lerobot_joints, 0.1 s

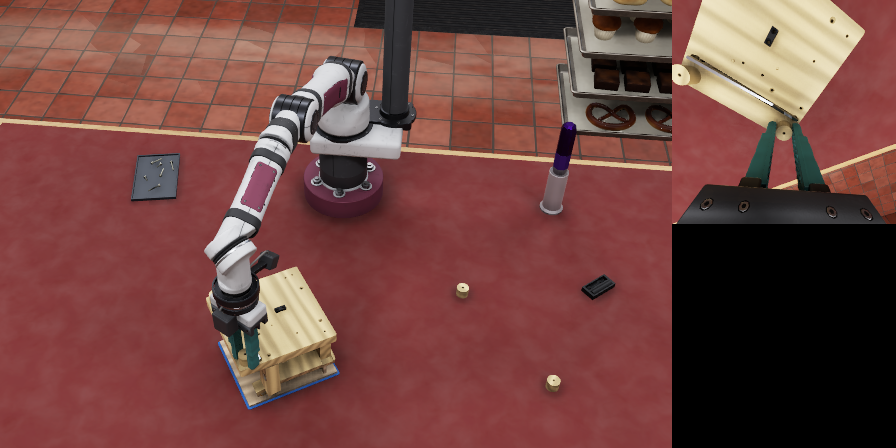R joints 9 63 39 -28 94 -7, 554 -90 135, 0 0 -100, 51 86 0, 22. Camera 1340 169 1224, -71 -10 -70, -13 99 -1
{"j1.pos": 9.2, "j2.pos": 62.6, "j3.pos": 38.5, "j4.pos": -28.1, "j5.pos": 94.2, "j6.pos": -7.1, "grip.pos": 28}

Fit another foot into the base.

{"j1.pos": 9.2, "j2.pos": 62.6, "j3.pos": 38.5, "j4.pos": -28.1, "j5.pos": 94.2, "j6.pos": -7.1, "grip.pos": 46}
